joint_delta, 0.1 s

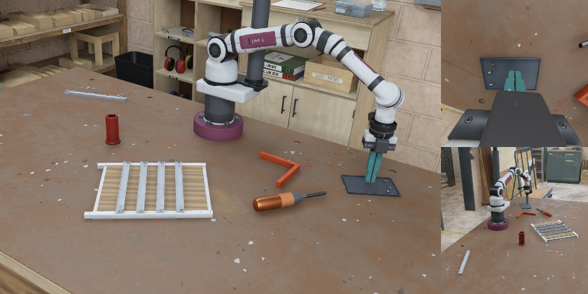R joints -83 65 55 -20 72 38, 60 539 39, 0 0 -100, 43 -90 0, 2. Camera 1260 739 690, -77 -44 -46, -52 85 6

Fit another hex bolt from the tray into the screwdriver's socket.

R512478541502477348498
